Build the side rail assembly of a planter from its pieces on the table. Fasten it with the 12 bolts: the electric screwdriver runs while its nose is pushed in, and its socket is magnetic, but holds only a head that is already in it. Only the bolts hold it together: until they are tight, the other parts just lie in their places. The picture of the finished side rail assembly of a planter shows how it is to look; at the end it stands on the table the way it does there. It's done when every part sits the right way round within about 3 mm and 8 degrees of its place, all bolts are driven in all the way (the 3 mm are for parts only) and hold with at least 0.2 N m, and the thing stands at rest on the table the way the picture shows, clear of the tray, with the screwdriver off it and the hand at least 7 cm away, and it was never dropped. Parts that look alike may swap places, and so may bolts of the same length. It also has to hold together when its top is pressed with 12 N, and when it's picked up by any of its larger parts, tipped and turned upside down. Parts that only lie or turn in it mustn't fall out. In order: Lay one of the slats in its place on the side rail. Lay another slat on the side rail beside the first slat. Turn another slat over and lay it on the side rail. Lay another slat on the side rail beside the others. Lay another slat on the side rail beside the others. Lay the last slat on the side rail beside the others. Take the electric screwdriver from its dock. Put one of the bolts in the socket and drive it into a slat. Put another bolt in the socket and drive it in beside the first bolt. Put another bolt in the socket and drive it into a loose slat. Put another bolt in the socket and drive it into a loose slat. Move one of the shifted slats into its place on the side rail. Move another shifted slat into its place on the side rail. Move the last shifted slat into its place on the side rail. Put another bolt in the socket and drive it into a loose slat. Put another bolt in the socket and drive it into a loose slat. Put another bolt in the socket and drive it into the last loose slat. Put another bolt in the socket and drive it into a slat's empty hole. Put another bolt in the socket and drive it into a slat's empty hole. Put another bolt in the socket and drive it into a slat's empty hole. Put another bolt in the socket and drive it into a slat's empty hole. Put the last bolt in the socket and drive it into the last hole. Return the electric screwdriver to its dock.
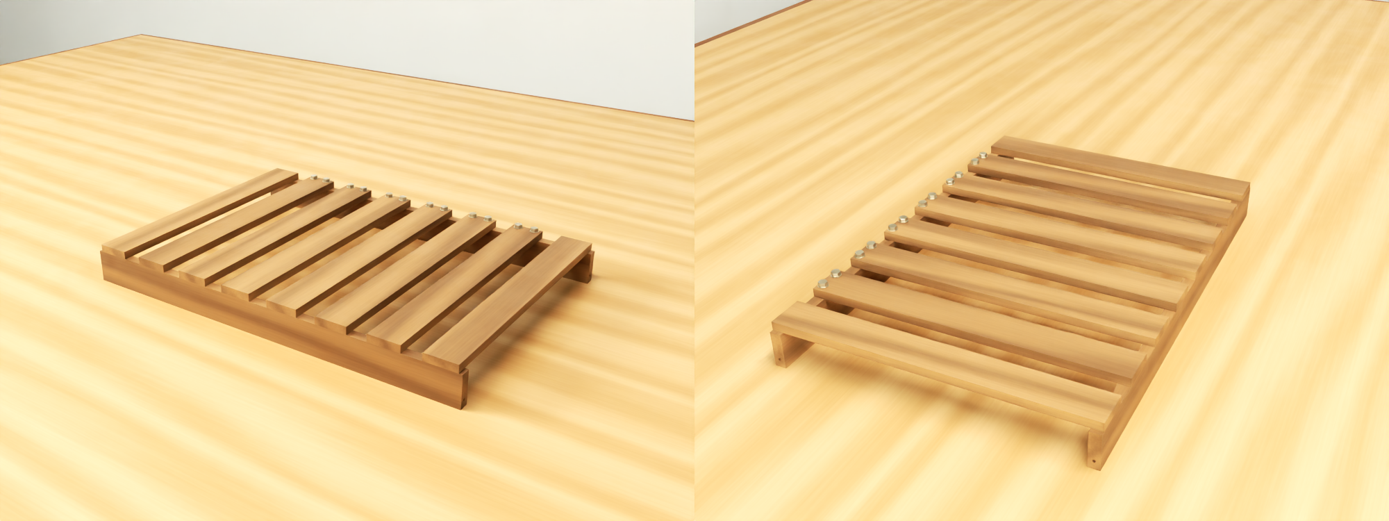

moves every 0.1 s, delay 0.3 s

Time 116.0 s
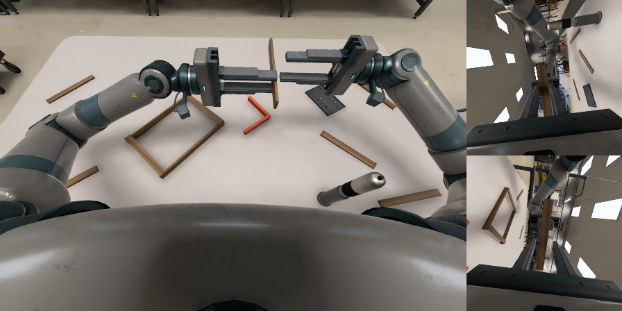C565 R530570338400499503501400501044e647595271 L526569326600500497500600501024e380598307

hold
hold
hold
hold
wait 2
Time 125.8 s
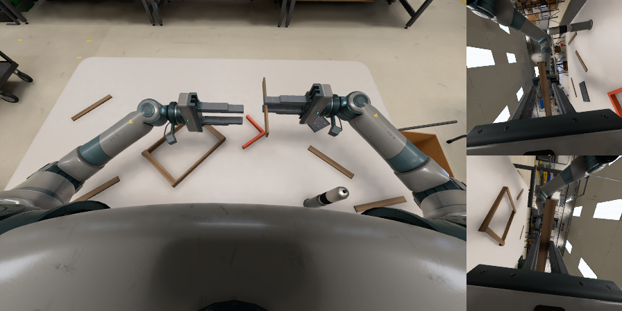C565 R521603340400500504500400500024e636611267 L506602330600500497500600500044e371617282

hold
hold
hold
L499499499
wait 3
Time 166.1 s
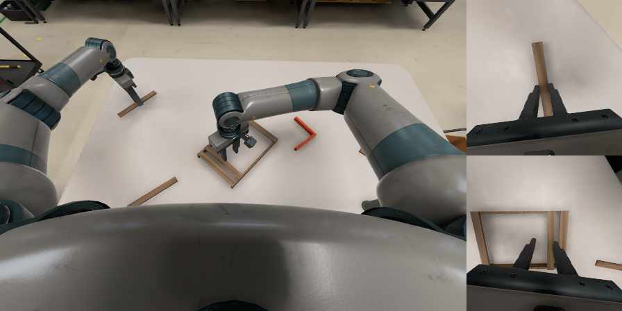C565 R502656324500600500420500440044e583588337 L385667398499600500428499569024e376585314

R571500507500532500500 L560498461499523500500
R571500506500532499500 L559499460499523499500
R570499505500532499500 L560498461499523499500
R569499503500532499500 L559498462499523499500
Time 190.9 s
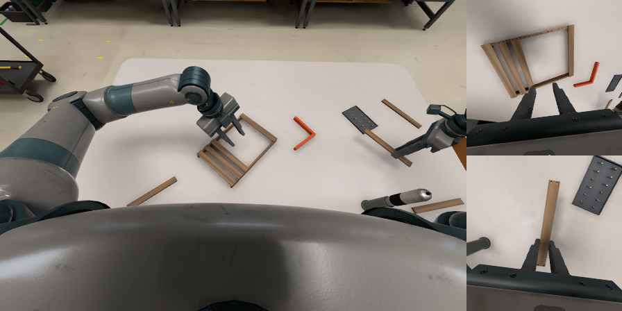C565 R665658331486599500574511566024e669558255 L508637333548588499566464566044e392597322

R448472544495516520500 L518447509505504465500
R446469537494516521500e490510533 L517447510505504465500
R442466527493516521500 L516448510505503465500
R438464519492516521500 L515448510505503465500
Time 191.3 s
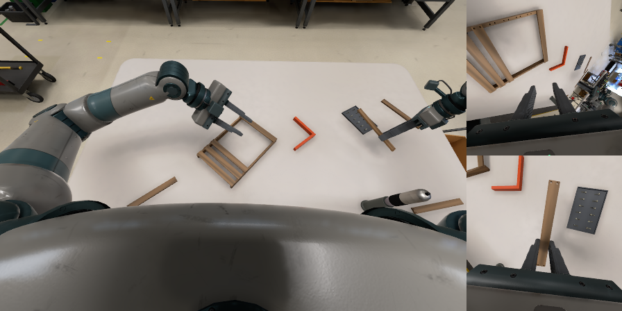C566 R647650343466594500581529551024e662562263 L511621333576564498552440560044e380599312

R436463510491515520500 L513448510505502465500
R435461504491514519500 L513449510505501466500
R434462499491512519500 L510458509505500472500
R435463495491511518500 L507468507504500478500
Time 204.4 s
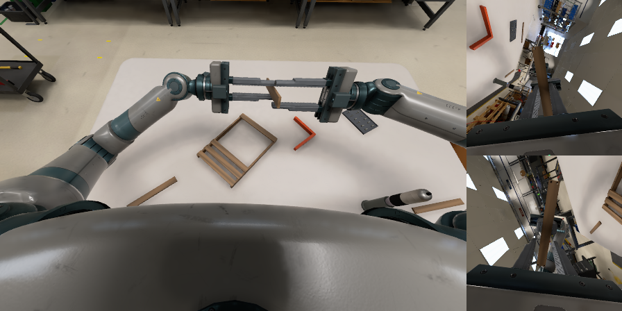C565 R528584333400500502499586450044e660575277 L532591342600500497502413550024e395620305

R500500499
R504500499
R512500498 L498501499500500501500
R524500497 L497507499499500505500
R534500497 L495517498498500511500
R542501497 L492532497497500519500
R544503498500500497500 L488545496495500527500
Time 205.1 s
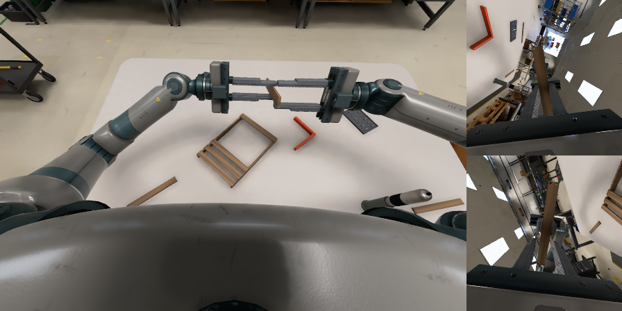C565 R531584333400500502499586450044e661574275 L532591342600502497503414550024e395619305

R544508498500499488500 L483555496494499533500
R543513498499499478500 L479559496494498537500
R542516497499499470500 L477562496495496538500
R542518497499500466500 L475562497495495539500
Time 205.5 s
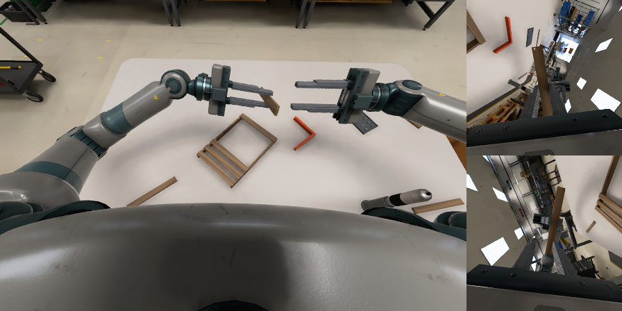C565 R545585333400503502502586450044e665569267 L529603341597525497523419554024e389610310

R543519497499500465500 L475562496496495539500
R543520497499501464500 L475561496496494539500
R544519498499501464500 L474559495497494539500
R545518498499501464500 L473558495497493539500
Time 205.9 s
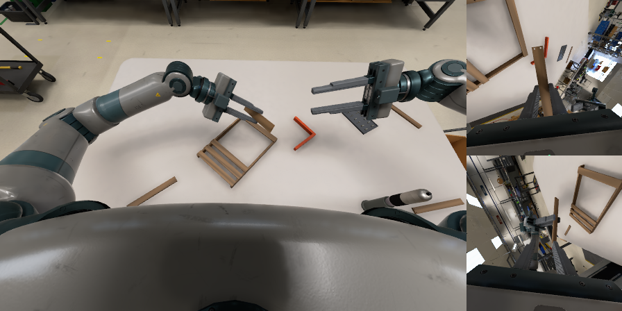C565 R558591332407536501530581449044e668558261 L522623340579562498550438561024e390601318

R546517498499500464500 L472557495498493539500
R547516498499500464500 L471557496499492539500
R547515498499500464500 L470558497500492538500
R548514498499500465500 L470556498500493536500
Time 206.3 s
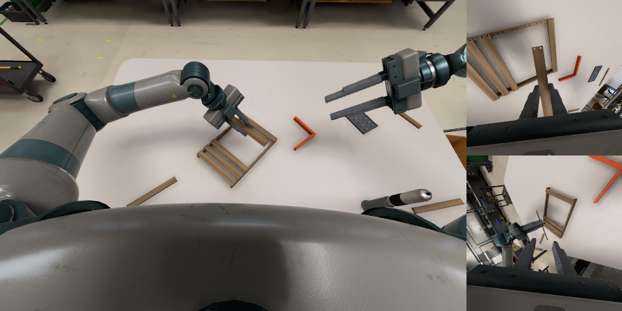C565 R570597332423564501555566449044e669554260 L515640339552586499565462566024e396597324

R549513498499500465500e496495520 L475551498500494529500
R549513497499500465500 L482542498501496521500
R547513497499500465500 L490530499501498512500
R543512497499499468500 L495520498
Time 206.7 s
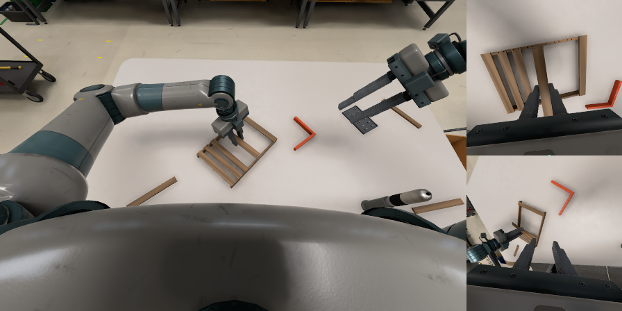C565 R585602332453588500575541448044e668553263 L506658338514599500569490572024e410596331

R534508497499499474500 L498510499
R524505497499499481500
hold
R505500497
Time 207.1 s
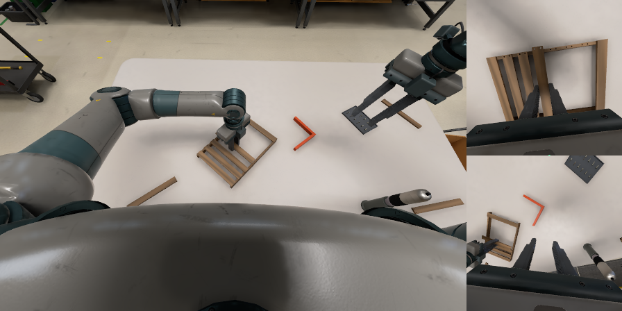C565 R600607332487599500585511448044e666552268 L503669338500600501567500574024e418598332

hold
R499499498500500499500
hold
hold
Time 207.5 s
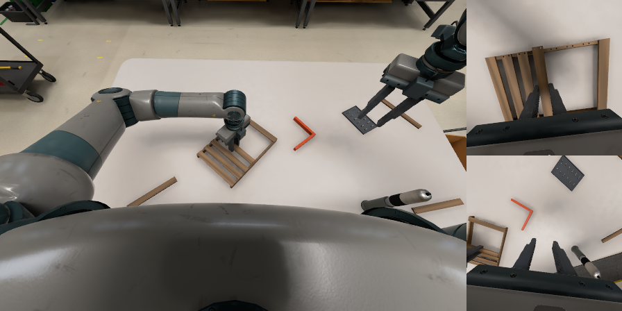C565 R605608331499600500586500448044e666552271 L503669338500600501568500574024e418599332

hold
hold
hold
hold
hold
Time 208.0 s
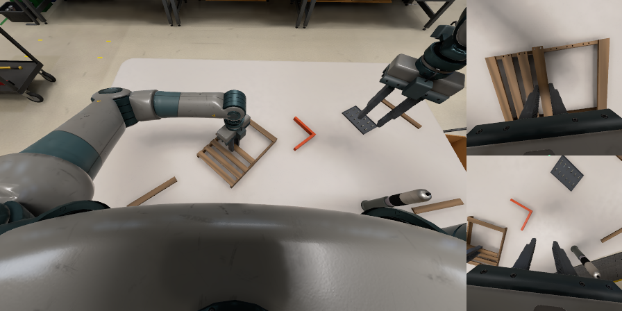C565 R605608331500600500586500448044e665552272 L503669338500600501568500574024e418599332

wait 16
L500500498
L501500497
L501503496
L500505497
L499507498
L499508499
L499508499
L499507499
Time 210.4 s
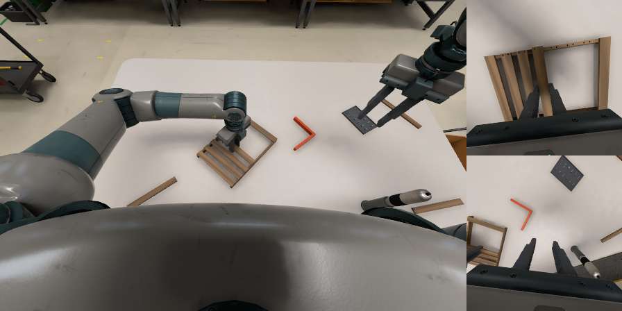C565 R605608331500600500586500448044e665552272 L503671337500600501568500574024e418600332

L499505499
L499504499
L499503499
L499502499
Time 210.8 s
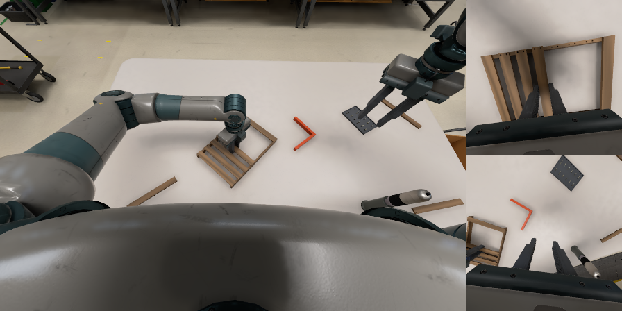C565 R605608331500600500586500448044e665552272 L503673337500600501568499574024e419601331

hold
hold
hold
hold
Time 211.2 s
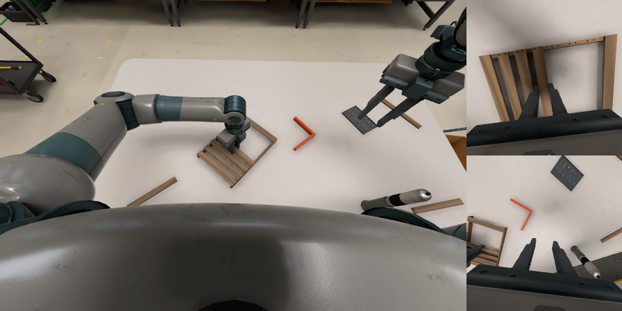C565 R605608331500600500586500448044e665552272 L503674337500600501568499574024e419601331

Le501494505
hold
hold
hold
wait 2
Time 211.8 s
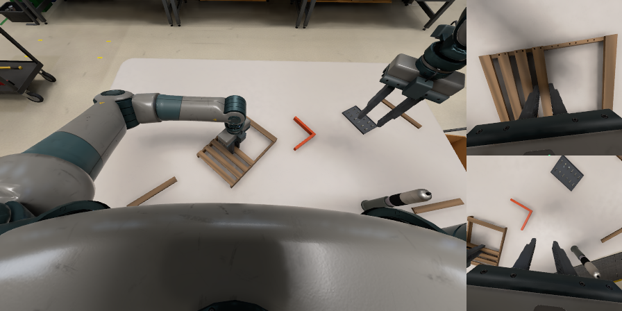C565 R605608331500600500586500448044e665553272 L503674337500600501568500574024e419600332

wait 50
L499500499500500500504
hold
hold
hold
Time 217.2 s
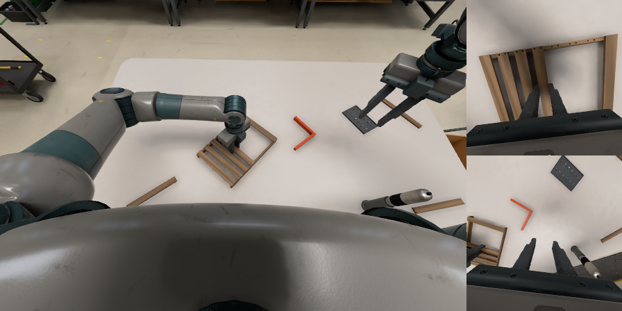C565 R605608331500600500586500448044e665552272 L503674337500600501568499574024e419599332

hold
L500497499
L500495499
L500492499
L498485499
L496469499
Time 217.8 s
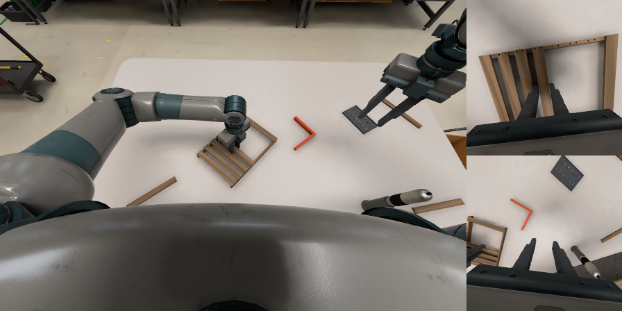C565 R605608331500600500586500448044e665552272 L503673337500600501568500574028e419599332

L488458497500497500500
L472459492500491500500
L455471487500486500516
L441485482500482500500
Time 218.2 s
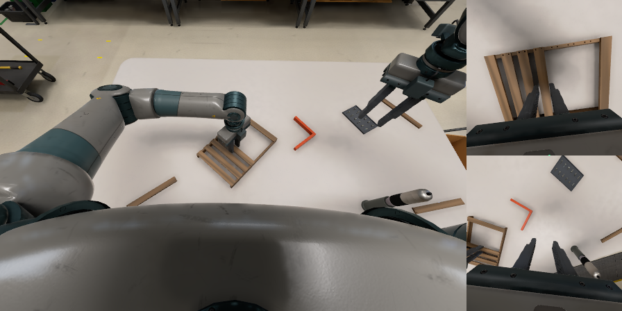C565 R605608331500600500586500448044e665552272 L503668337500600501568499574028e418597333

L435495479500480500500
L434500478499480500500
L435502478499480501500
L434501478499480501500
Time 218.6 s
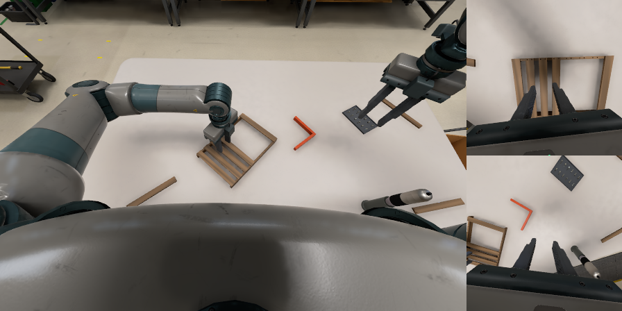C565 R604608331500600500586500448044e665552272 L487659332500600501554499584044e402593329

L433501478500480501500
L432500478500480500500
L433500478500480500500
L434499478500480500500
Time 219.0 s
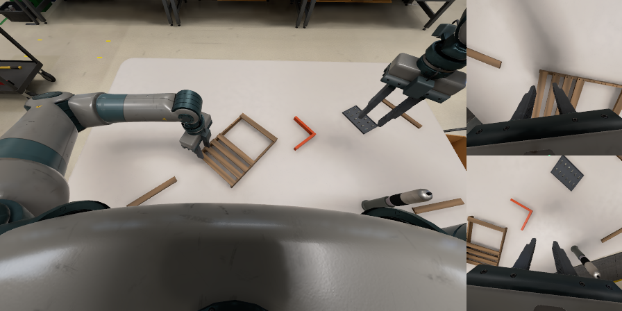C565 R605608331500600500586500448044e666552272 L467660326500600501534499594044e382592318

L434498478500480501500
L435498480500480501500
L435498481500479501500
L435498481500479500500
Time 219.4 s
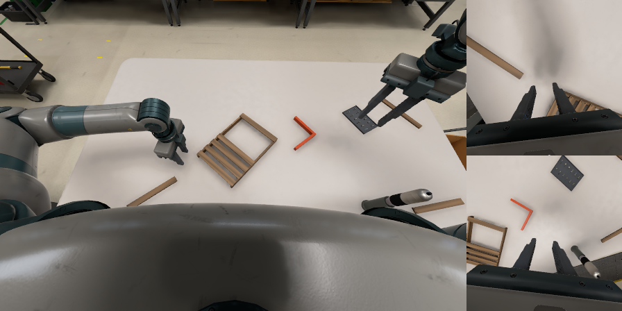C565 R605608331500600500586500448044e666552272 L449660320500600501516499599044e368589305

L435499480500480500500
L435499479500480500500
L437499477500480500500
L437500478500480500500
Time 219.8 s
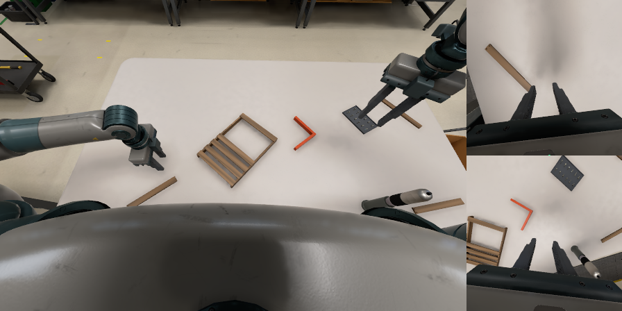C565 R605608331500600500586500448044e666552272 L427659313500600501490499600044e349578281

L437500479500480500500
L436501480500480500500
L435501480500480500500
L437501480500480500500
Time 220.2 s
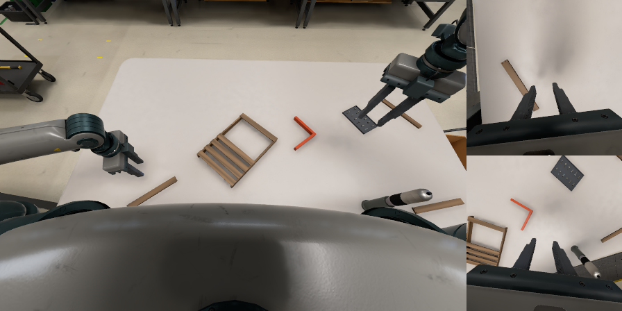C565 R605608331500600500586500448044e666552272 L407659306500600500469500595044e340565262

L443501482500482501500
L455500485500486501500
L469499489500490501500
L482499494
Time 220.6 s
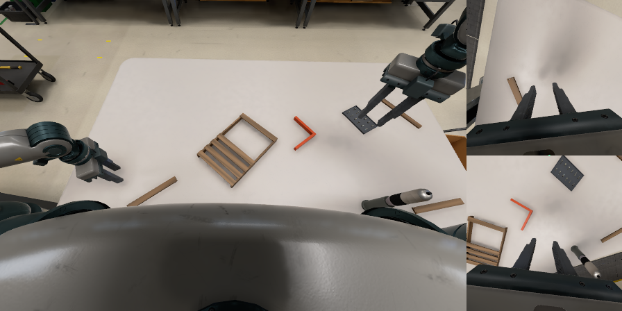C565 R605608331500600500586500448044e666552272 L388660300500600500449500586044e337551246

hold
hold
hold
hold
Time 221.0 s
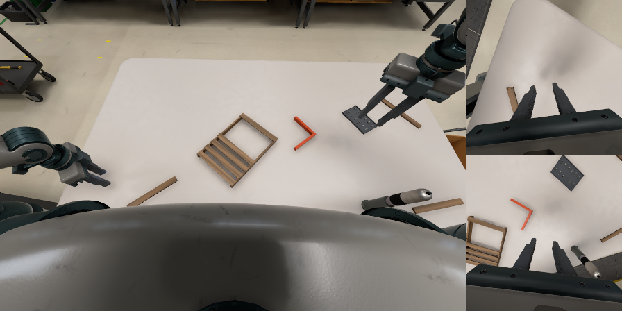C565 R605608332500600500586500448044e666552273 L380660298499600500442500581044e337546241

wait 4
B499495500
B497483500
B495468500
B493454500
B491444499
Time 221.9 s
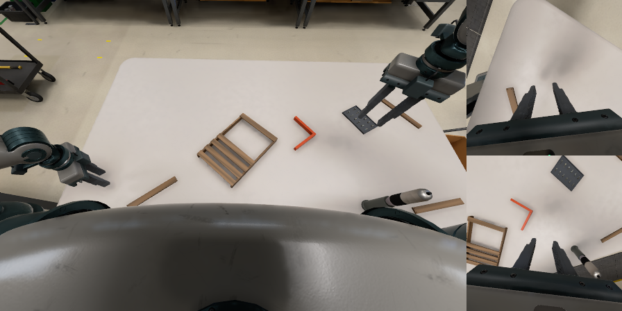C565 R605608331500600499586500448044e669552272 L380661298499600500442500581044e339546241

B490439499
B490440500
B492446500
L497501499 B493455500
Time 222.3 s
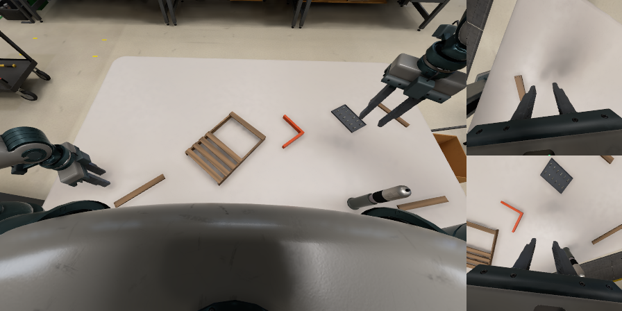C564 R610605327500600499585500447044e673549266 L384657297499600500443499582044e343543240

B495468500
B497484500
hold
hold
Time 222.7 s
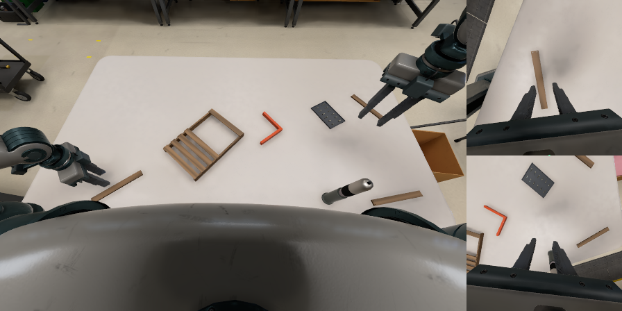C565 R606606327499600500585500447044e666551267 L380658298499600500443499582044e336544242

L498501499500500499500
L501499499
hold
L502498499
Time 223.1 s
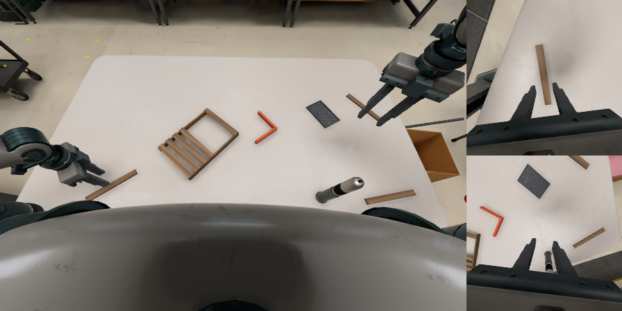C565 R598606329500600500585500447044e658551269 L372659297499600500443500582044e329544241

hold
hold
hold
hold
